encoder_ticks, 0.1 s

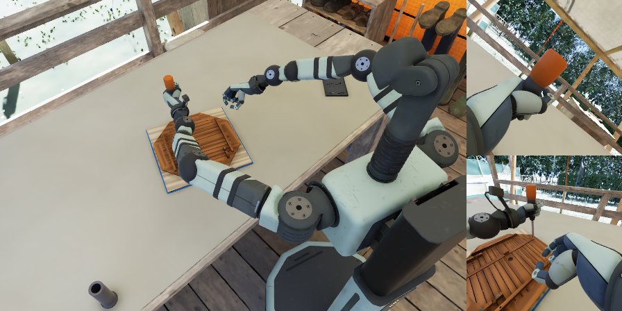R joints 115 0 42 67 -4 -16 8, 611 140 141, -22 66 -72, 95 30 -2, 5, tips 14 26 91, 15 53 92, 5 36 62, -8 34 55. L joints 93 36 48 59 -27 20 25, 781 265 170, 72 -70 5, -70 -72 2, 0, tips 29 -53 87, 17 -31 59, 5 -30 58, -8 -28 52. Torso joints 597. Base. Camera -209 494 994, 56 -25 -79, -44 -90 -4
3354,2047,2527,2807,2004,1862,2135,5,14,26,91,15,53,92,5,36,62,-8,34,55,3112,2458,2597,2714,1736,2277,2331,0,29,-53,87,17,-31,59,5,-30,58,-8,-28,52,597,0,0,2048

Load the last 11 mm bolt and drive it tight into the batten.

3354,2047,2527,2808,2004,1863,2134,5,15,27,91,15,53,92,5,36,62,-8,34,55,3114,2458,2596,2716,1739,2276,2330,1,28,-55,85,18,-39,47,5,-39,48,-8,-38,45,597,0,0,2048
